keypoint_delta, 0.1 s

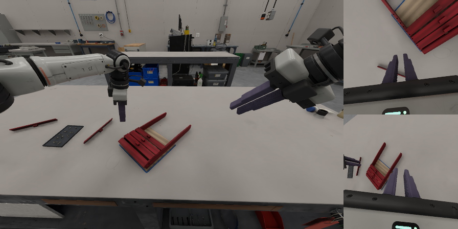R 208 189 309, -39 78 49, 83 53 -17, 19. L -237 329 445, -20 98 6, 27 11 -95, 17. Base. Camera 434, 0 57 82, 100 0 0

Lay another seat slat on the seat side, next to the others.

R500500500 L472505516497501506473491504 B500500500
